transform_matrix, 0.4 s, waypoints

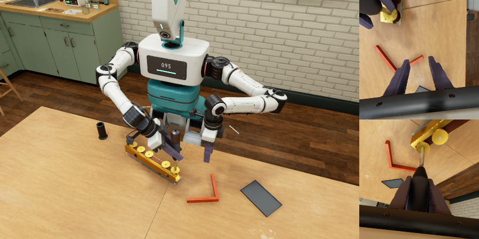R 477 186 167, -27 56 -79, -90 -44 -1, 37. L 421 300 144, 0 0 -100, -100 0 0, 45. Base. Camera 1102 401 895, -73 -25 -64, -34 94 2
right matrix: 0.350 -0.898 -0.266 0.477 -0.705 -0.439 0.556 0.186 -0.617 -0.007 -0.787 0.167; gripper: 0.037
left matrix: 0.003 -1.000 0.003 0.421 -1.000 -0.003 0.003 0.300 -0.003 -0.003 -1.000 0.144; gripper: 0.045
base: 0.000 0.000 0.000

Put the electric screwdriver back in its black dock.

right matrix: 0.348 -0.898 -0.269 0.476 -0.705 -0.440 0.556 0.187 -0.618 -0.004 -0.786 0.181; gripper: 0.027
left matrix: 0.003 -1.000 0.002 0.421 -1.000 -0.003 0.003 0.300 -0.003 -0.002 -1.000 0.144
